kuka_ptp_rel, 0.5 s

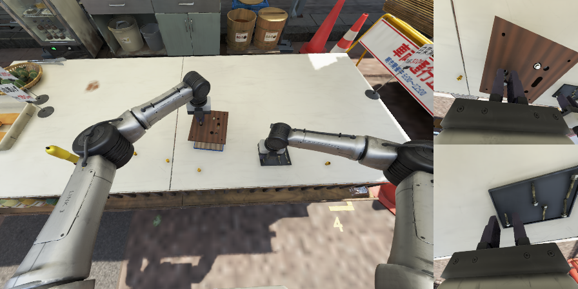R joints 80 47 -107 105 76 -69 66, 479 -243 43, -1 -1 -100, -8 -100 1, 26. L joints 78 12 -81 64 76 -91 51, 632 54 146, 0 2 -100, 1 -100 -2, 11. Torso joints 301. Base. Head -2 63. Camera 223 -3 671, 45 -2 -89, -4 -100 0

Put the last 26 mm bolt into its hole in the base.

R: PTP_REL {A1 -0.24, A2 0.02, A3 -0.06, A4 -0.13, A5 -0.19, A6 0.21, A7 -0.06}
R: GRIP(23.0)
L: PTP_REL {A1 -0.15, A2 -0.08, A3 0.00, A4 -0.19, A5 -0.12, A6 0.13, A7 -0.10}
L: GRIP(7.3)
